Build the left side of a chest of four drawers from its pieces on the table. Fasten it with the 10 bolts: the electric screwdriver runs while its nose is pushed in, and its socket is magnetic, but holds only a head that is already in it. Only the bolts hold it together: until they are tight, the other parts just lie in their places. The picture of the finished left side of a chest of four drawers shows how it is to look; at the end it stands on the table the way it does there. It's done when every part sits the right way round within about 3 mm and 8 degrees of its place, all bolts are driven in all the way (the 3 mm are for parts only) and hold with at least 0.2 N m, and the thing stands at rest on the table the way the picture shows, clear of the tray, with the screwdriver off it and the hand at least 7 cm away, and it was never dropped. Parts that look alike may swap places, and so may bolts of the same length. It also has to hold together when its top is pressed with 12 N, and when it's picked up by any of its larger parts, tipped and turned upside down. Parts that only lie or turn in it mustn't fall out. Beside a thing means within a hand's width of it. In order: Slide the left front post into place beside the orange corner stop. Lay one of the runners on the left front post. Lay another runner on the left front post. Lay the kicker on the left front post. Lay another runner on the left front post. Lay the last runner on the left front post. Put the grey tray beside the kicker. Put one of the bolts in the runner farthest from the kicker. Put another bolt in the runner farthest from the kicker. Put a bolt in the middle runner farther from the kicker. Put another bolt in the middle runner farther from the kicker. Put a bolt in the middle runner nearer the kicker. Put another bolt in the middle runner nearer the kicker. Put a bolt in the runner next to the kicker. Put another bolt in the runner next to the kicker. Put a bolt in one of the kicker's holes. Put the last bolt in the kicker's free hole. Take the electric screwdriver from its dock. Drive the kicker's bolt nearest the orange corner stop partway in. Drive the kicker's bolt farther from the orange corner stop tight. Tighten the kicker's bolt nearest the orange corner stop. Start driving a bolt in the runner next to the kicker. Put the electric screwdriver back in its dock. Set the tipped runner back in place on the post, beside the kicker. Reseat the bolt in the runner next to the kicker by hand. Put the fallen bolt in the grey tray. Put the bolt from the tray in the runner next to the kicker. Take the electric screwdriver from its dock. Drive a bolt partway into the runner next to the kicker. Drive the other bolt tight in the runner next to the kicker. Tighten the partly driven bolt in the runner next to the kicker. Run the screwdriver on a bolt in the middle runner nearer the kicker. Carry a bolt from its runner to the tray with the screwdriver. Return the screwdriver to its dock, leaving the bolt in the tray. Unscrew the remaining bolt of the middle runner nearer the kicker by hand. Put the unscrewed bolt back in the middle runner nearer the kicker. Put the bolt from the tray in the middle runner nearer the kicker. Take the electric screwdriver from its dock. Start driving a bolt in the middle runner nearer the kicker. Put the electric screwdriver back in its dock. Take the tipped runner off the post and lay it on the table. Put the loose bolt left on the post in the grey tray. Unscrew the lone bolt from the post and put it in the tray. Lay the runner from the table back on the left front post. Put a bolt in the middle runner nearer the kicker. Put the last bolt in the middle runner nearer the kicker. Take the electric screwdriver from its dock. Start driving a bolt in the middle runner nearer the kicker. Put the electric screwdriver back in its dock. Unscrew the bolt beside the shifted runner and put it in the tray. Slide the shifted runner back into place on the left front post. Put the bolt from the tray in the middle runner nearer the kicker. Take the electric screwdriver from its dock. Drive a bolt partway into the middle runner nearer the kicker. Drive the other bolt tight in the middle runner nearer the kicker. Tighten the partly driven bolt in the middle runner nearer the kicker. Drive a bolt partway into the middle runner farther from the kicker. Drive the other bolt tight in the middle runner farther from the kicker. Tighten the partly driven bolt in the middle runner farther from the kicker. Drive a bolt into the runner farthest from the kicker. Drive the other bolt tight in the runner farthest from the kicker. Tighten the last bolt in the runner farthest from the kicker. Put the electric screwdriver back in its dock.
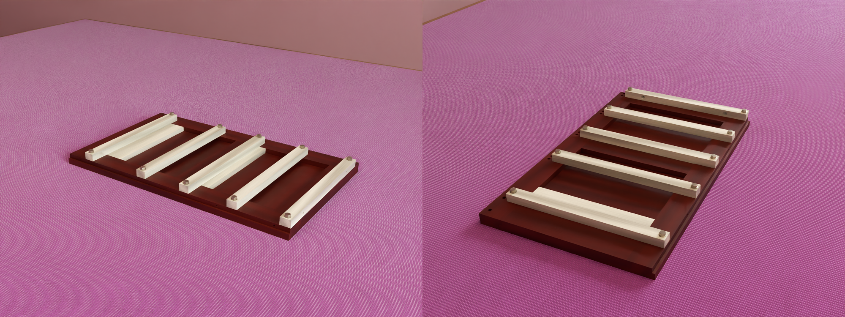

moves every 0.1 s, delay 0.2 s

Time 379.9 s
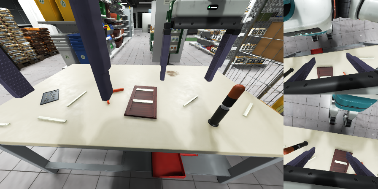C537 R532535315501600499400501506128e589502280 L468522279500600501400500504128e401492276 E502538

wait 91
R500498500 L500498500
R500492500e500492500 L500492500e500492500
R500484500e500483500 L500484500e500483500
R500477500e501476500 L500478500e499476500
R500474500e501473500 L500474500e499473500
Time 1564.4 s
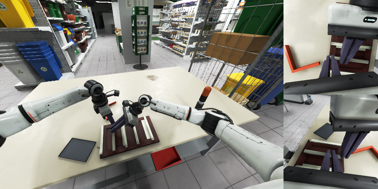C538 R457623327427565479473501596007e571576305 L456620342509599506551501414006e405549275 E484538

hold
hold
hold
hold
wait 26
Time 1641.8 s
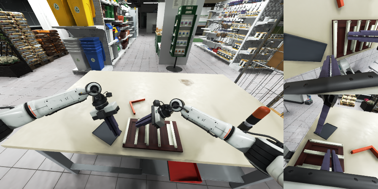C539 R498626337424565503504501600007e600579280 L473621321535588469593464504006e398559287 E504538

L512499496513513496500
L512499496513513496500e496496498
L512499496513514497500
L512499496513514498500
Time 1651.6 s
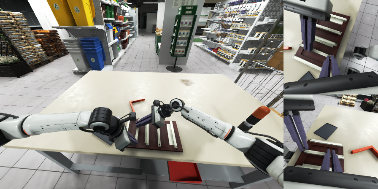C539 R498626337424565503504501600007e600579280 L498622312534593516545499411006e400562287 E504538

L500502501501500500500
L500501502502500497500
L500500501503500493500
L500500501505499490500
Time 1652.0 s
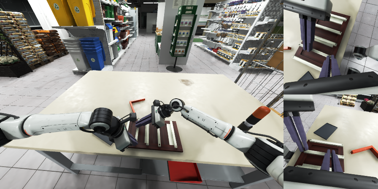C539 R498626337424565503504501600007e600579280 L498623312534593516545499411006e400562287 E504538

L500501501506500488500
L499501501506500487500
L499501501505500487500
L499501500505500490500
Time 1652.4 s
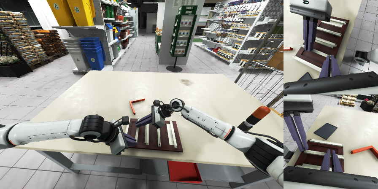C539 R498626337424565503504501600007e600579280 L497623312546586523546499411006e392564279 E504538

L499502500504500493500
L499502500502500496500
L499502500
hold
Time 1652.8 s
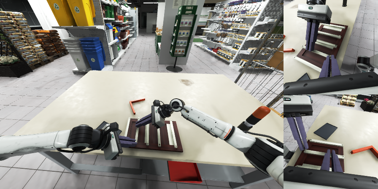C539 R498626337424565503504501600007e600579280 L496623311559576529546499411006e385565270 E504538

hold
hold
hold
hold
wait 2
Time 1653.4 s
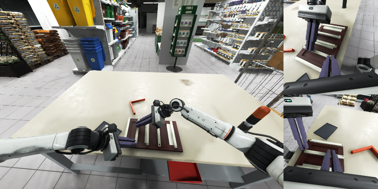C539 R498626337424565503504501600007e600579280 L496624311560575530546499411006e385565269 E504538

hold
hold
hold
hold
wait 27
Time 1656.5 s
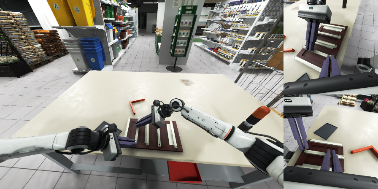C539 R498626337424565503504501600007e600579280 L496624311560575530546499411006e385565269 E504538

hold
hold
hold
hold
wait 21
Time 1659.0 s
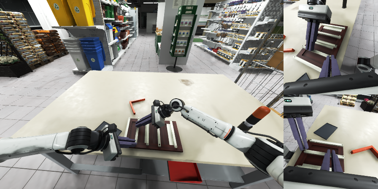C539 R498626337424565503504501600007e600579280 L496624311560575530546499411006e385565269 E504538

hold
hold
hold
hold
hold
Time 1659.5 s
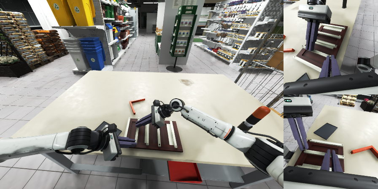C539 R498626337424565503504501600007e600579280 L496624311560575530546499411006e385565269 E504538

hold
hold
hold
hold
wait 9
